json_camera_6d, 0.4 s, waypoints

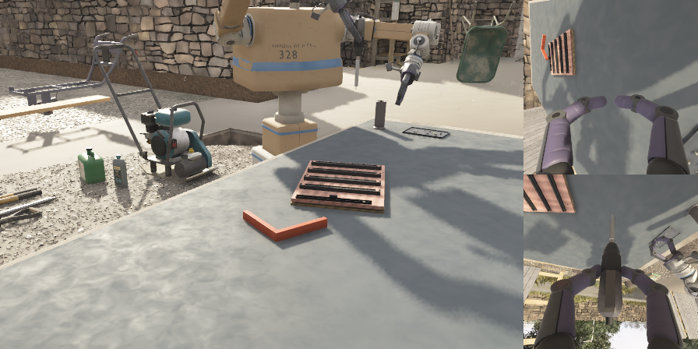R 290 -413 1423, 55 83 14, 26 -32 91, 22, tips 0 -19 146, 0 20 145. L 469 -250 1629, -41 88 -26, 15 34 93, 10, tips 0 13 130, 0 -13 131. Base. Camera 1196, 0 -95 -33
{"right": {"position": [0.290, -0.413, 1.423], "rotation": [-0.798, 0.463, 0.387, 0.256, -0.320, 0.912], "gripper": 0.022, "thumb": [0.000, -0.019, 0.146], "index": [0.000, 0.020, 0.145]}, "left": {"position": [0.469, -0.250, 1.629], "rotation": [-0.901, -0.339, 0.270, 0.148, 0.344, 0.927], "gripper": 0.010, "thumb": [0.000, 0.013, 0.130], "index": [0.000, -0.013, 0.131]}, "base": [0.000, 0.000, 0.000]}

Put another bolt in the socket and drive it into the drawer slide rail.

{"right": {"position": [0.290, -0.413, 1.422], "rotation": [-0.797, 0.463, 0.387, 0.256, -0.321, 0.912], "gripper": 0.007, "thumb": [0.000, 0.012, 0.130], "index": [0.000, -0.026, 0.115]}, "left": {"position": [0.547, -0.236, 1.691], "rotation": [-0.592, -0.240, 0.769, 0.772, 0.105, 0.627], "gripper": 0.010, "thumb": [0.000, 0.014, 0.130], "index": [0.000, -0.013, 0.131]}, "base": [0.000, 0.000, 0.000]}
